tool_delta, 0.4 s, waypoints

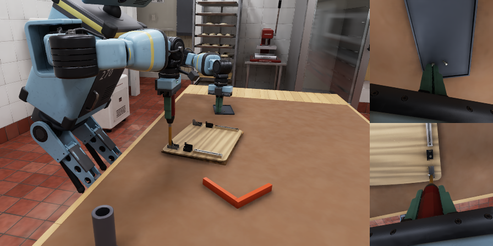R -45 287 868, 0 100 0, -23 0 -97, 30. L 175 409 1308, -3 100 -8, 92 0 -39, 2. Base. Camera 426, 1 35 94, 100 -2 0

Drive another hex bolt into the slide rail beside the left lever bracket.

R501501507500500500470 L490498468498500506499 B500500500
